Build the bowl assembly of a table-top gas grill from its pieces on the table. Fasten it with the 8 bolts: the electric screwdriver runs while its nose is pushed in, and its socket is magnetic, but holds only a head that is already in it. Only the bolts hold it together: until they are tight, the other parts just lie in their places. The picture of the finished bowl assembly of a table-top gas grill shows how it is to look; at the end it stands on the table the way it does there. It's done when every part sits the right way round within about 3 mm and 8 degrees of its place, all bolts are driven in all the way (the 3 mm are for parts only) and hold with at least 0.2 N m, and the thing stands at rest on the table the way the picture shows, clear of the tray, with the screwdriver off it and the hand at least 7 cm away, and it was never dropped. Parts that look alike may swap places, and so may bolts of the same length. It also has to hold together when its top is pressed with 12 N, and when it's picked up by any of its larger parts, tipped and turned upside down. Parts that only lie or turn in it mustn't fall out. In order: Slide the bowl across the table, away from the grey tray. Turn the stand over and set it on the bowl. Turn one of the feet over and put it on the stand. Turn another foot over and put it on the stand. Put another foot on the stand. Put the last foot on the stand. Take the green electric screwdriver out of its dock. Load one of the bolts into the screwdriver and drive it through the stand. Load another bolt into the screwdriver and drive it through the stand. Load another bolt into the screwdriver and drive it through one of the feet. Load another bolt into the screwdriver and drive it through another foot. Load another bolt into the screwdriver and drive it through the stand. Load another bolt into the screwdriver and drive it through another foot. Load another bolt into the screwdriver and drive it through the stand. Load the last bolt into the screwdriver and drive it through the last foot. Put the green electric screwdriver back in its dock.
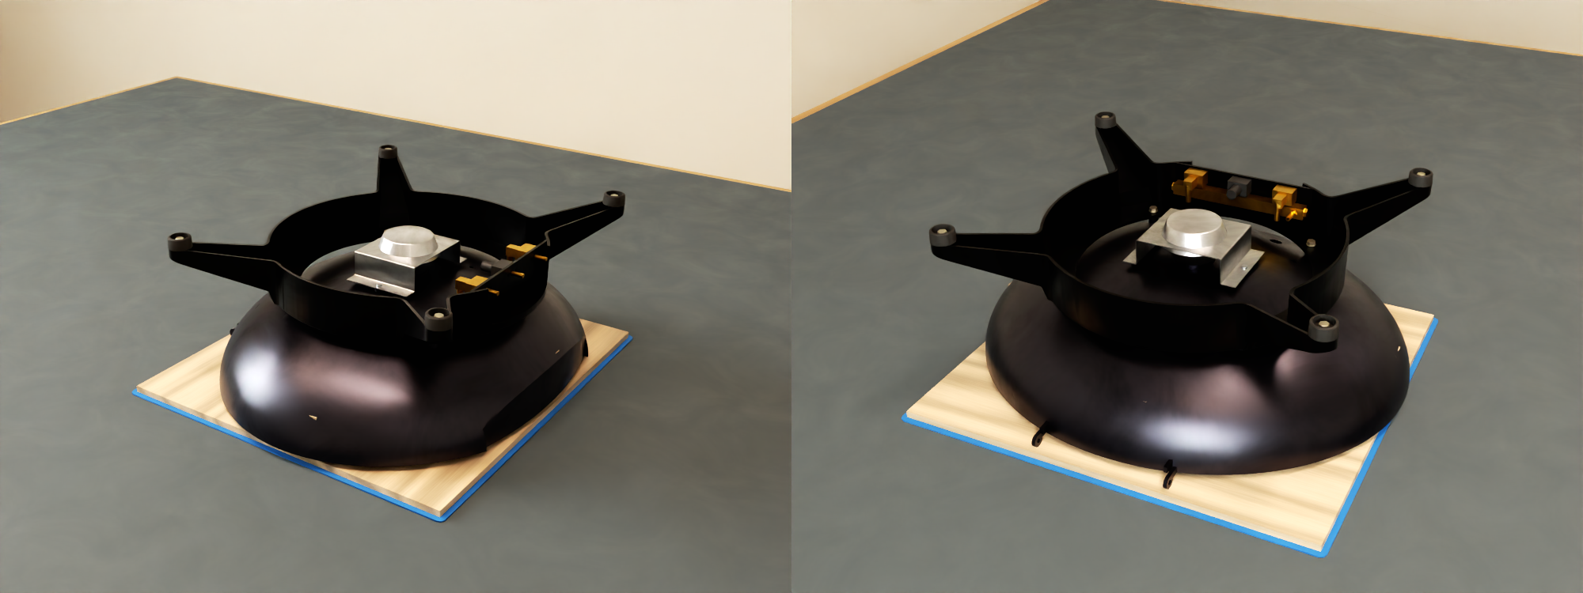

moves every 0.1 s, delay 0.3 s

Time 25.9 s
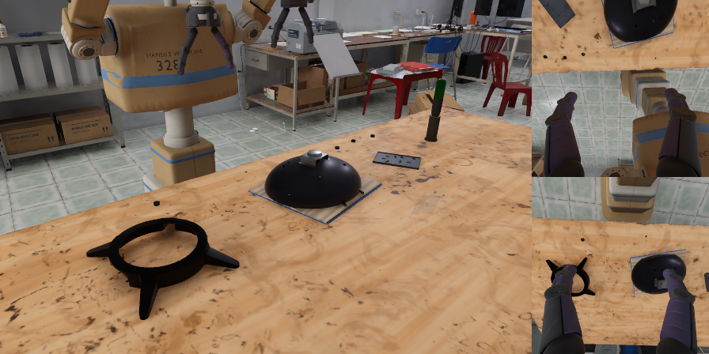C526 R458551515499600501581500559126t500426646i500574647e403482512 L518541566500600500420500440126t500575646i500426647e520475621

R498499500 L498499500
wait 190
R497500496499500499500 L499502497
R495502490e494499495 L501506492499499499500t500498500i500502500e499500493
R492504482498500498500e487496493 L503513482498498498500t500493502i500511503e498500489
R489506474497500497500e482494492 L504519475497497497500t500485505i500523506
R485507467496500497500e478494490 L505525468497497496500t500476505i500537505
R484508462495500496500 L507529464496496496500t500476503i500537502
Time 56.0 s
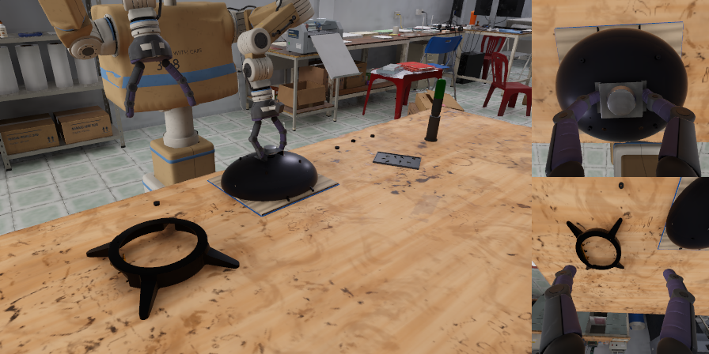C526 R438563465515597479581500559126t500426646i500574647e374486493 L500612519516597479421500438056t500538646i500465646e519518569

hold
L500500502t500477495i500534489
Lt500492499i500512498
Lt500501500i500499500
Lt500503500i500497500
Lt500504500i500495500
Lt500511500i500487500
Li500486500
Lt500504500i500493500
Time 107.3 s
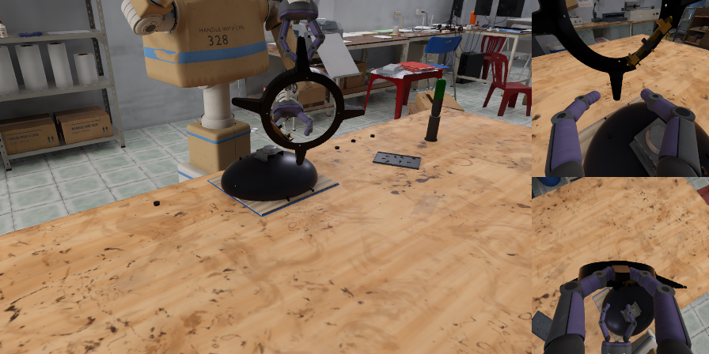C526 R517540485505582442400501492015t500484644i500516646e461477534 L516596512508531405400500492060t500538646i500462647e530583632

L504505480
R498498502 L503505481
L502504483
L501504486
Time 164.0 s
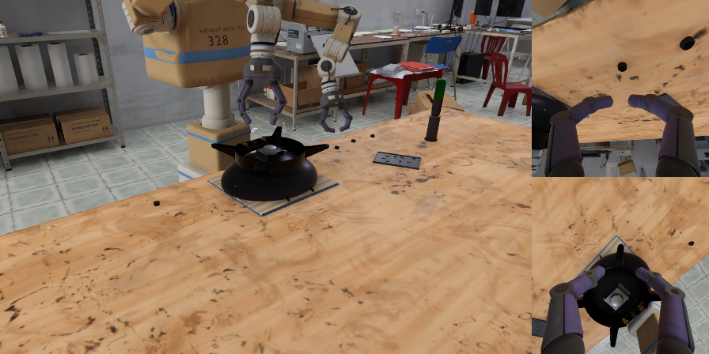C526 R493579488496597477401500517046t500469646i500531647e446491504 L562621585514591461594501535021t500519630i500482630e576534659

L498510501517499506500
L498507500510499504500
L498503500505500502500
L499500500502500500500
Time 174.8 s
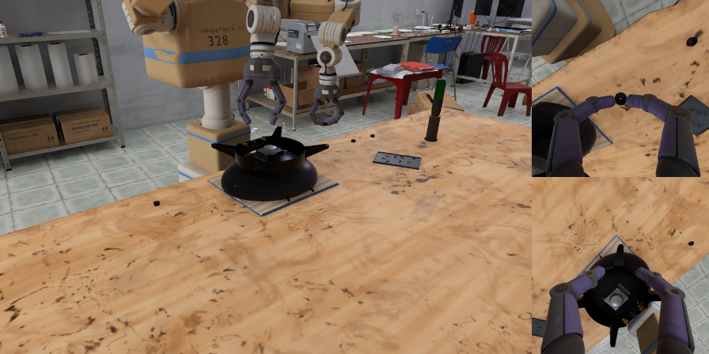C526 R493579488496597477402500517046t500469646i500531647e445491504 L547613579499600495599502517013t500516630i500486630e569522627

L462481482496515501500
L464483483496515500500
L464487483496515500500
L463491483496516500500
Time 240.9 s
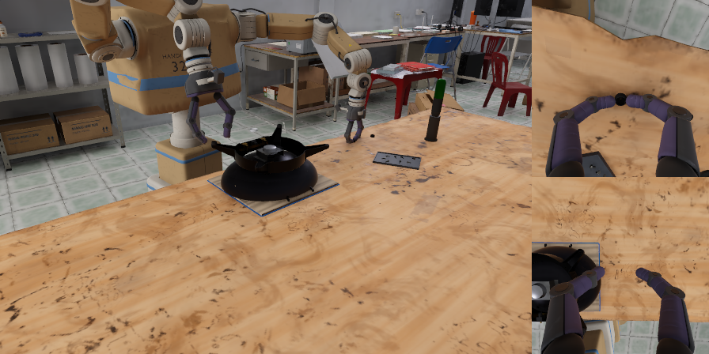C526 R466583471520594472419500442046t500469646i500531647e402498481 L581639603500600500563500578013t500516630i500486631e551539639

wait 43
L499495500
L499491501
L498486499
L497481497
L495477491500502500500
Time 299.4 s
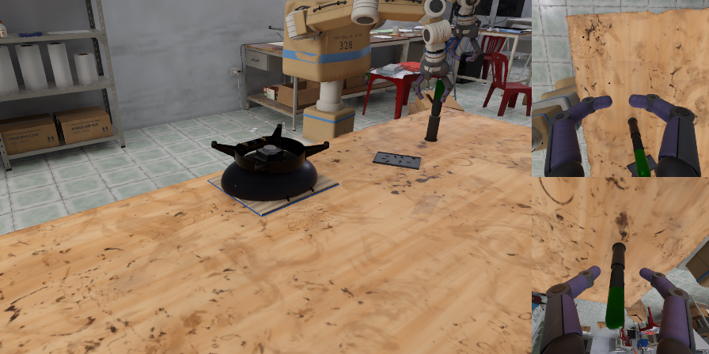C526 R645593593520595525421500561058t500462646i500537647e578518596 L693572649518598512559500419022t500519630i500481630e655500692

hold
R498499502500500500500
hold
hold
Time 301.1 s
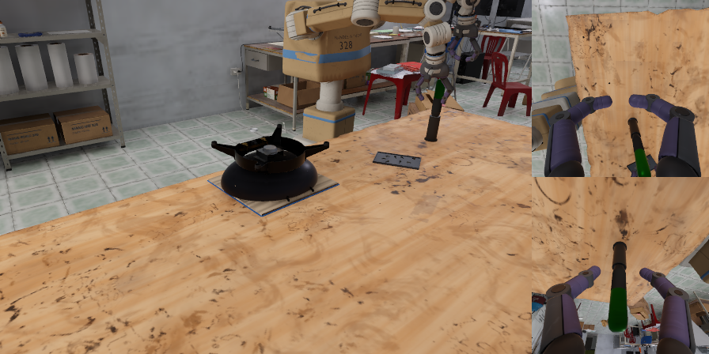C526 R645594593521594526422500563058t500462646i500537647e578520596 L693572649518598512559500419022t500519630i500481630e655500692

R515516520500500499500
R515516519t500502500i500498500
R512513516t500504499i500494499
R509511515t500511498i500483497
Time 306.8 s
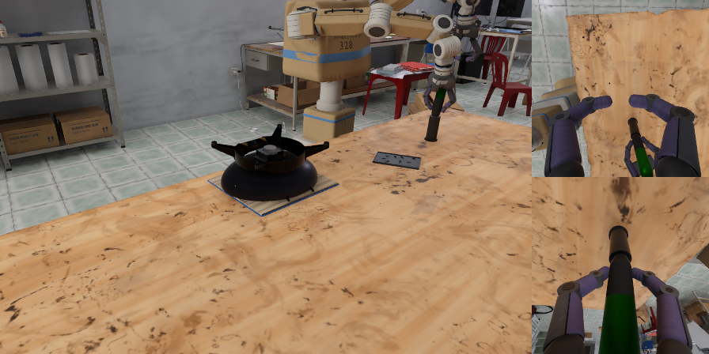C526 R657607607514595527422494563027t500478646i500521646e594531614 L693572649517598512559500419022t500519630i500481630e655500692

R498471501
R497465501500500499500
R496461502500500498500
R496459501500500497500
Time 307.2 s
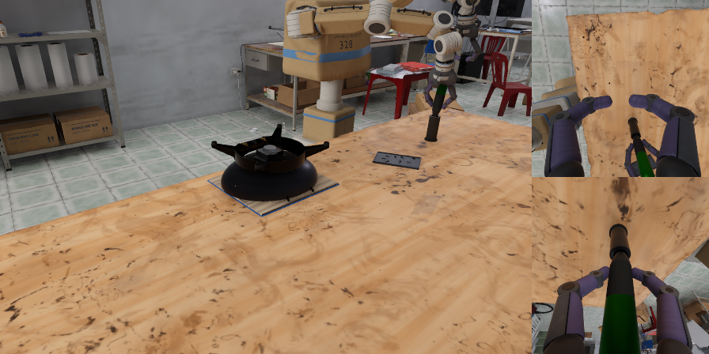C526 R657602607514595527422494563027t500478646i500522646e594527614 L693571649517598512559500419022t500519630i500481630e655500692

R496457501500500497500
R497458501500500497500
R497460501500500497500
R497462501500500497500
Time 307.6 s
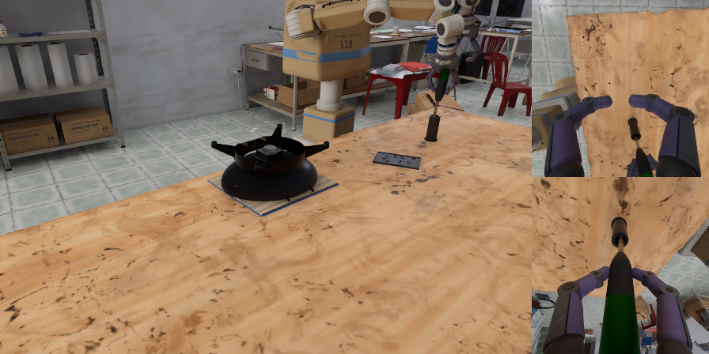C526 R657588607517595527422496563027t500478646i500521646e591518614 L693572649517598512559500419022t500519630i500481630e655500692

R496470502
R497480503500500499500
R497490503
hold
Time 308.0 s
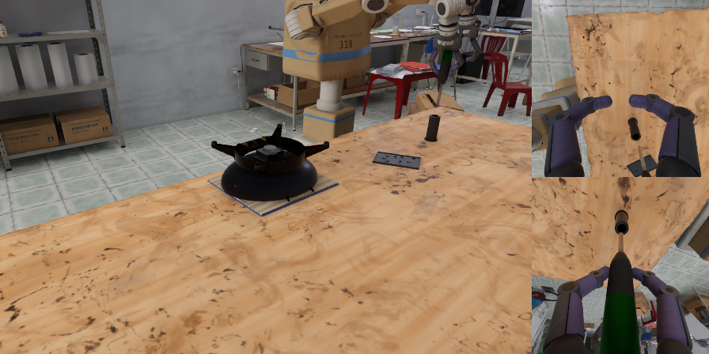C526 R657572607520594526422499563027t500479646i500521646e589509615 L693572649517598512559500419022t500519630i500481630e655500692

R497498501
hold
hold
hold
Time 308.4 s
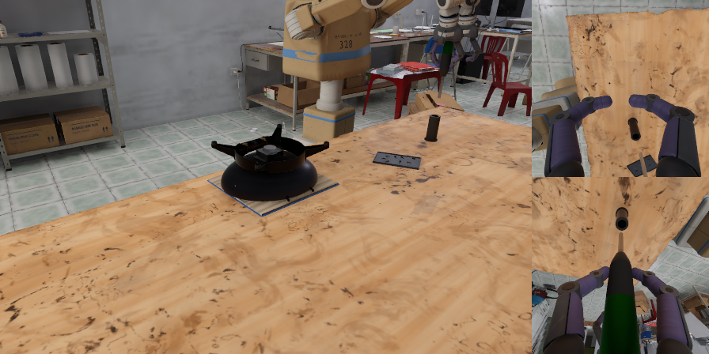C526 R657567607521594526422500563027t500479646i500521646e588506616 L693572649517598512559500419022t500519630i500481630e655500692

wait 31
B499494496
B498482487
B496466476
B495453467
B494444461
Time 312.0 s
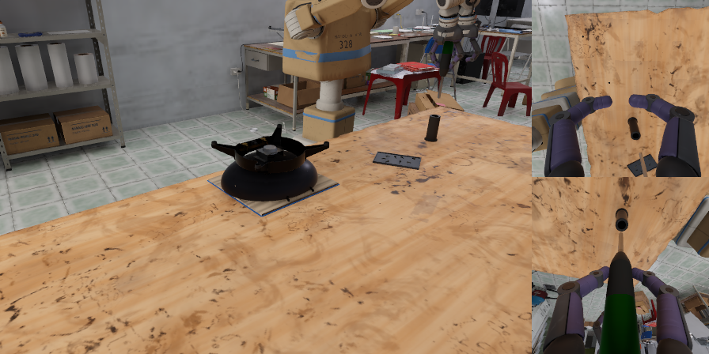C526 R656567607521594526422500563027t500479646i500521646e587506615 L692572649517598512559500419022t500519630i500481630e655500692

B493443460
B494448464
B495460472
B497475482
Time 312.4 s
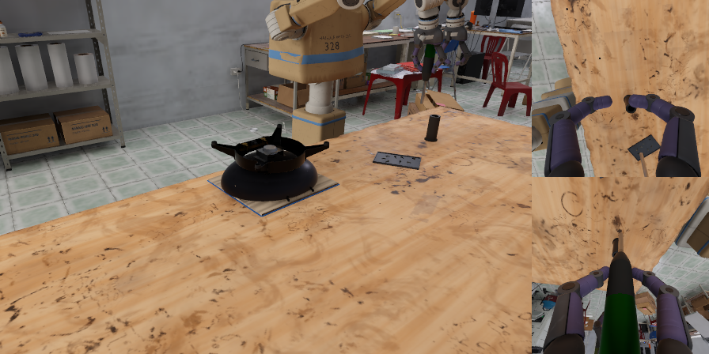C526 R630567585524594524429500571027t500479646i500521646e566506603 L670572623519598511550500414022t500519630i500481630e640500674

B499487490
B501484489
B502471480
B503456470
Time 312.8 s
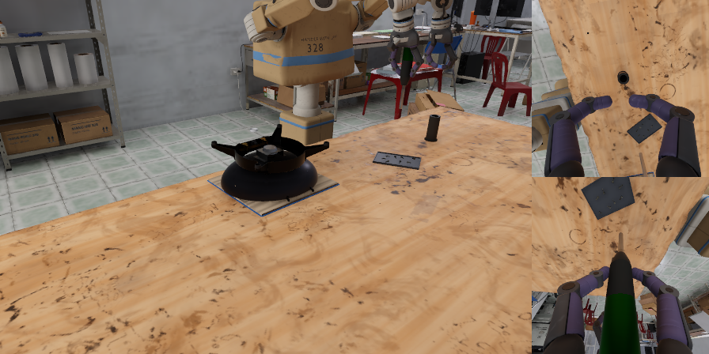C526 R610567573526594522434500575027t500479646i500521646e546506594 L653571608520598509544500410022t500519630i500481630e625500658

B503446462
B503443460
B503447463
B503457469
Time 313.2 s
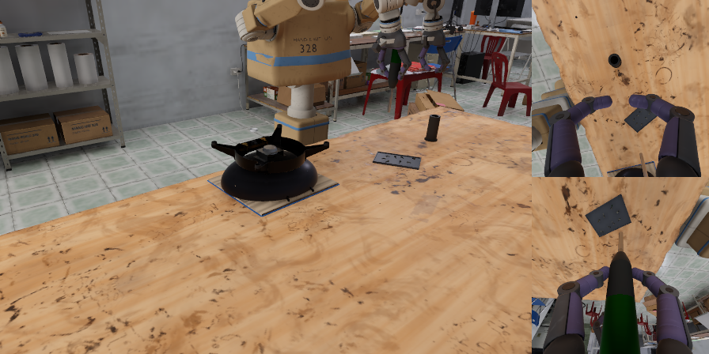C526 R594567560526594520439500579027t500479646i500521646e532506587 L638572593520598508538500408022t500519630i500481630e614500646

B502470478
B501485489
B503486491
B506476483
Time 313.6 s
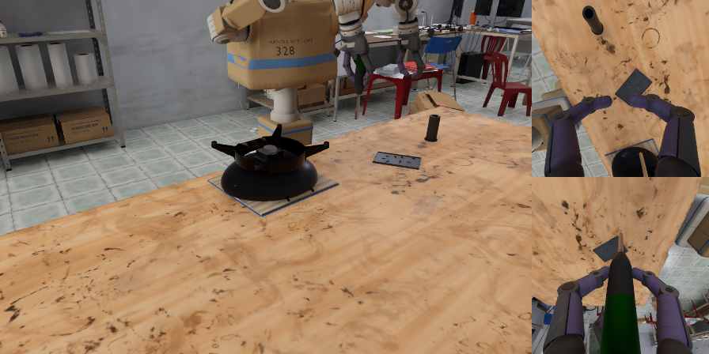C526 R567567544529594518447500585026t500479646i500521646e506506575 L615571573521598506530500405022t500519630i500481630e594500626

B509462472
R490499496 B511452465
B513445461
B513447462
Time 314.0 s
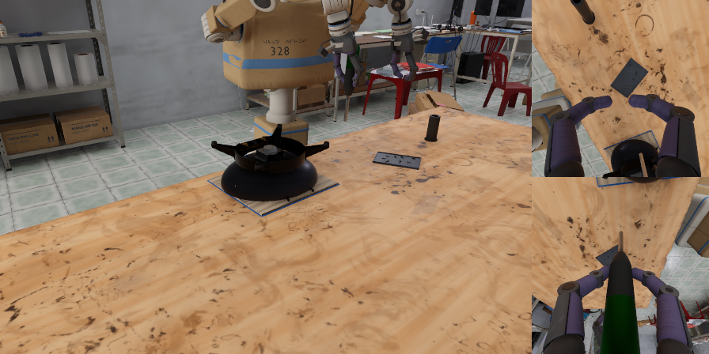C526 R559567540528594516450500586026t500479646i500521646e496506571 L607572566520598505526499403022t500519630i500481630e586500618

B511453465
B508466474
B505480485
hold
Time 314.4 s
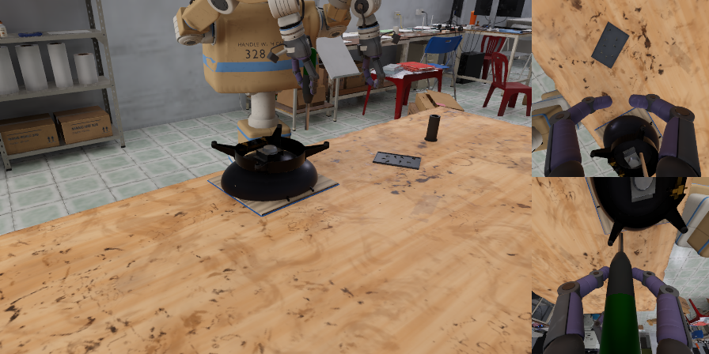C526 R523567519531594514460500592026t500479646i500521646e470506560 L574572540522598503515500401022t500519630i500481630e564500598

hold
hold
hold
hold
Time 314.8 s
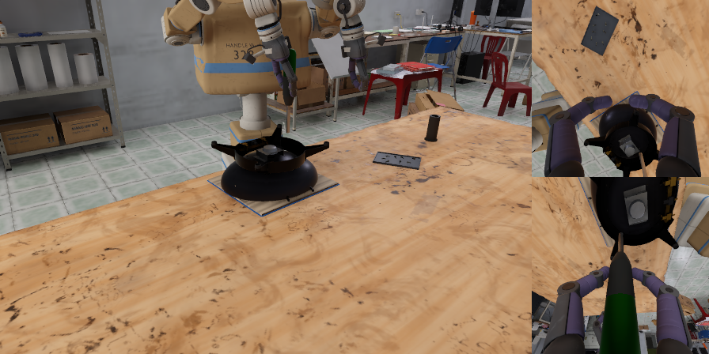C526 R513567515532594512464500593026t500479646i500521646e458506557 L565571533521598502511500401022t500519630i500481630e555499590

hold
hold
hold
hold
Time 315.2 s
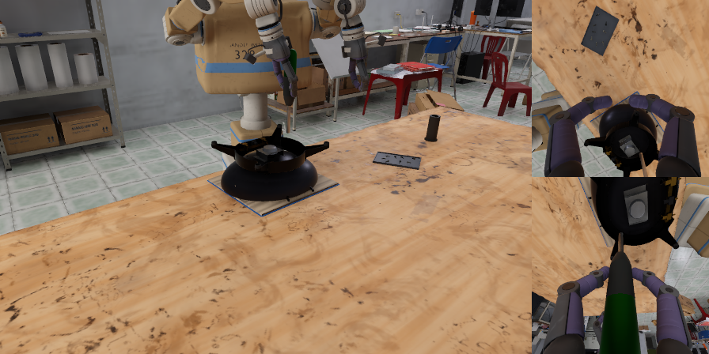C526 R512567514532594512464500593026t500479646i500521646e457506557 L565572533521598502511500401022t500519630i500481630e554500589

hold
hold
hold
hold
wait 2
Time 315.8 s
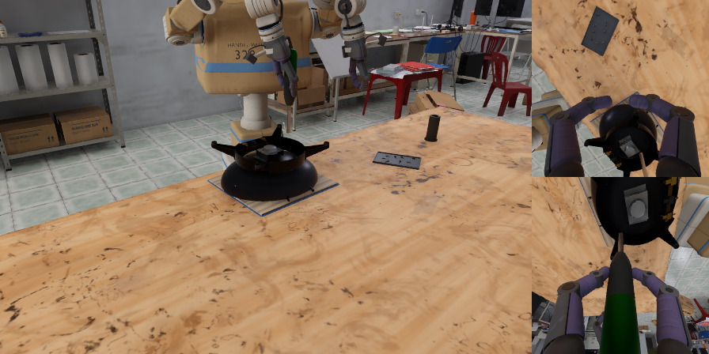C526 R513567515531594512464500593026t500479646i500521646e458506557 L565572533521598502511500401022t500519630i500481630e554500589

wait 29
L503502504500499500500
L507506507499497501500
L514512511498493502500t500497499i500504498
L521516514498490503500t500494498i500509496
L528522518497487504500t500489495i500516492
L531526520497485505500t500488494i500517491
L532528521497483505500t500489495i500515492
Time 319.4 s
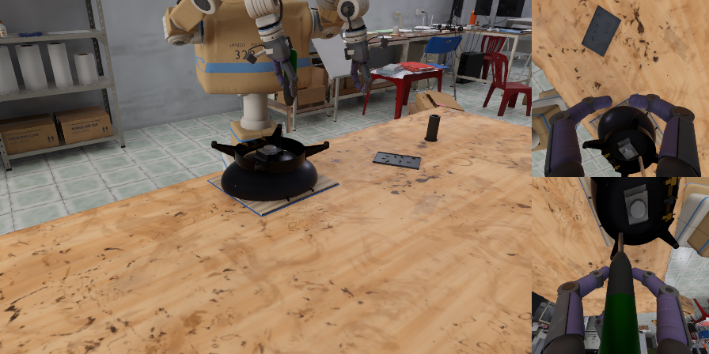C526 R513567514532594512464500593026t500479646i500521646e458506557 L568574535520598502516499401020t500519629i500482630e560499590

L532528520497483505500t500491497i500512495
L532526519498483505500
L531525518498484505500t500504504i500494505
L532525518498484504500t500505504
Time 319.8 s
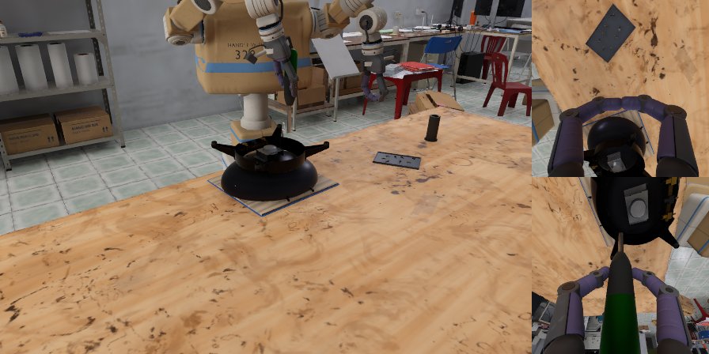C526 R513567515531594512464500593026t500479646i500521646e458506557 L580585541514599501535497407000t500508625i500495624e581502593

L532526518498484504500
L528524516499485504500
L524521514499487504500
L518515511499490503500
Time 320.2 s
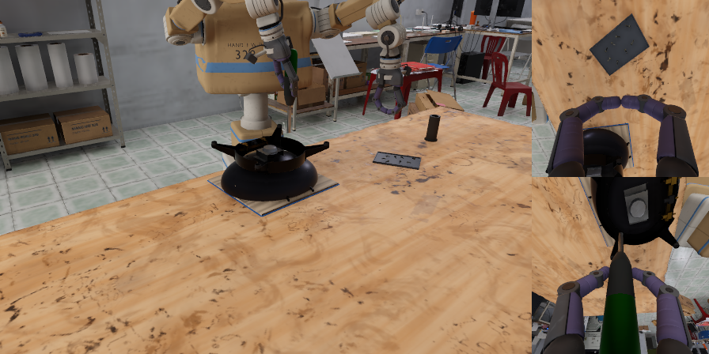C526 R513567515531594512464500593026t500479646i500521646e458506557 L591595547507600501554497416000t500509628i500494628e598508600

L511509508499494502500
L504503504500497501500
hold
hold
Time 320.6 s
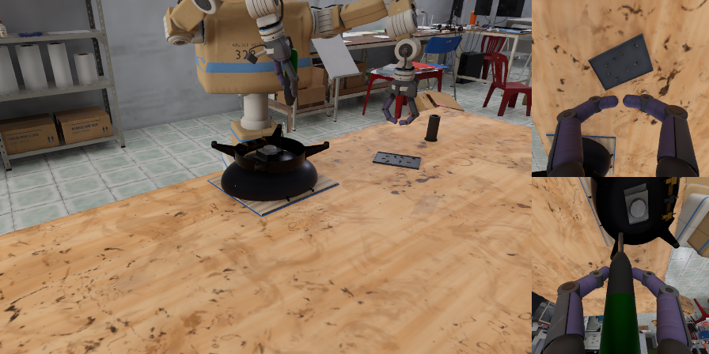C526 R513567515531594512464500593026t500479646i500521646e458506557 L604605554500600500571500429006t500512630i500489630e607515605

hold
hold
hold
hold
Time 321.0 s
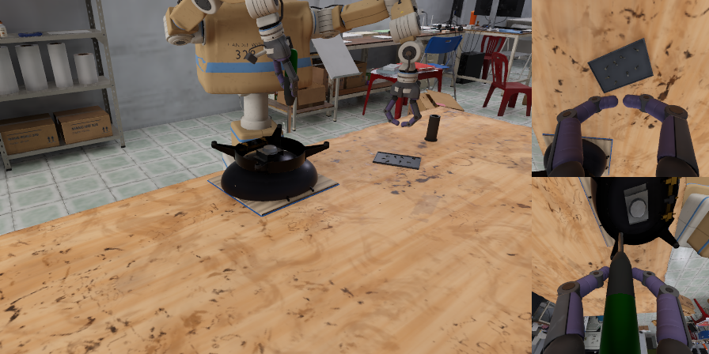C526 R513567515531594512464500593026t500479646i500521646e458506557 L605607554499600500573501431006t500512630i500489630e608516606

hold
hold
hold
hold
hold
hold
hold
hold
hold
hold
hold
hold
hold
hold
hold
hold
hold
hold
hold
hold
hold
hold
hold
Rt500527488
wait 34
R498496504500501500500 L499499502500502499500
R499493506500503499500 L498501503500504499500
R502489510501507499500 L497504505500509500500
R504485515502510498500 L497508508500515500500
R507484520503513498500e489491498 L497511511499520500500e506509503
R507484522503516498500 L497513512499523500500e508513505
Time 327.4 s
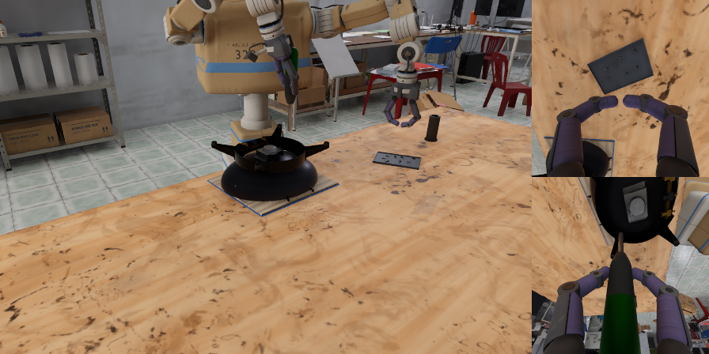C526 R514566515532594511467500594026t500479646i500521646e457505557 L605607555500600500570500429006t500512630i500489630e608516606

R508486524503517498500e479493493 L496514513500525500500
R508490525503517498500 L495515512500525500500e506513503
R509492523503517497500e483497494 L494515511499524500500
R509497523503517497500 L496517511500523500500e506516503
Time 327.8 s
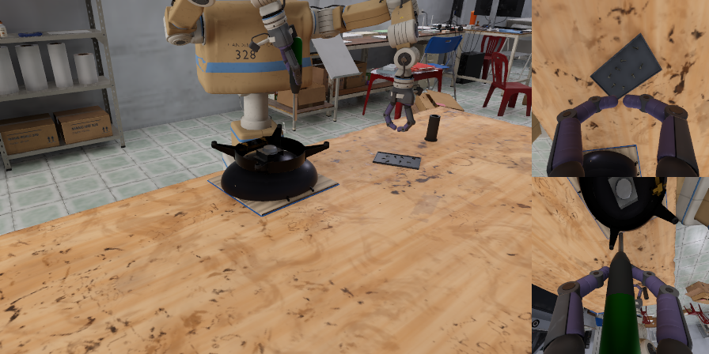C526 R518560522537593508486497599026t500479646i500521646e452502556 L604613559500600500546500411006t500512630i500489630e611519608

R510499523503517497500e491500497 L498516509500520499500
R509503522504517498500 L498515507500513500500
R509507522504517498500 L498513505499508500500
R510511523503518497500 L498510503
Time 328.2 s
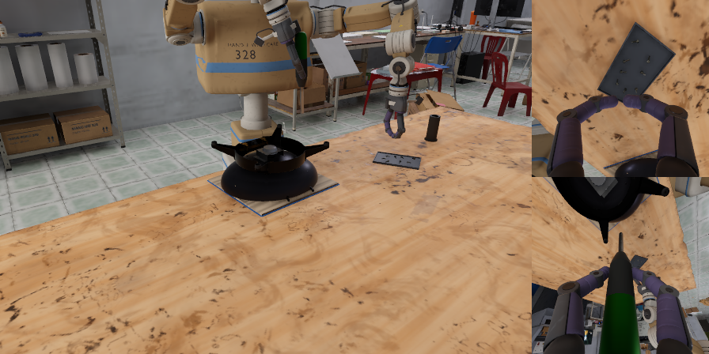C526 R523558531541591501510494599026t500479646i500521646e444500553 L603620563500600500514500401006t500512630i500489630e614523610

R509513521503516497500 L498505501
R508514519503515497500e506509497 L498501501
R507512515502512498500
R504509511501508499500
